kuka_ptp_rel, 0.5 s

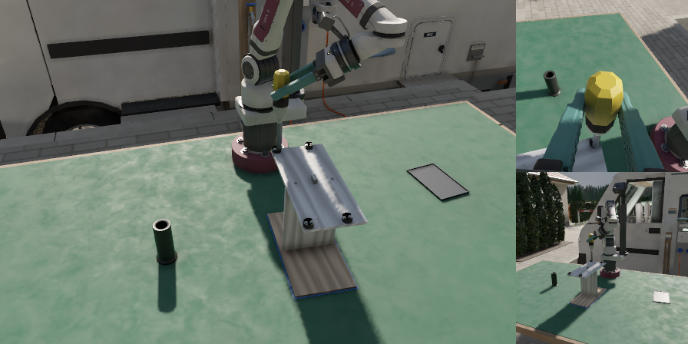R joints -24 16 99 -92 139 -96, 270 -38 347, -31 -79 -53, -93 36 0, 33. Camera 1079 -308 745, -78 22 -58, 27 96 0

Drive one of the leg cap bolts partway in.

PTP_REL {A1 0.15, A2 -0.56, A3 -1.09, A4 -2.17, A5 2.32, A6 -2.92}
GRIP(0.0)
